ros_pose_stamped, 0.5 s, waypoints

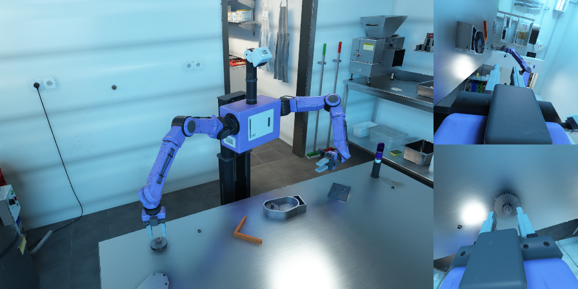R 262 -758 79, 1 0 -100, -47 -88 -1, 46. L 472 84 174, 1 -100 0, 1 0 100, 26. Base. Camera 1233 -1113 964, -73 53 -43, 60 80 -5
right_pose: {position: {x: 0.2625, y: -0.7584, z: 0.0787}, orientation: {x: -0.970, y: 0.244, z: -0.002, w: 0.003}}
right_gripper: {position: 0.0464}
left_pose: {position: {x: 0.4717, y: 0.0836, z: 0.1736}, orientation: {x: 0.709, y: 0.004, z: 0.000, w: 0.706}}
left_gripper: {position: 0.0261}
base: {forward: 0.0000, left: 0.0000, turn_left: 0.000}

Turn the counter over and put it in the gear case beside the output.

right_pose: {position: {x: 0.2566, y: -0.7585, z: 0.0387}, orientation: {x: -0.970, y: 0.244, z: -0.002, w: 0.001}}
left_pose: {position: {x: 0.4714, y: 0.0836, z: 0.1738}, orientation: {x: 0.708, y: 0.004, z: 0.000, w: 0.706}}
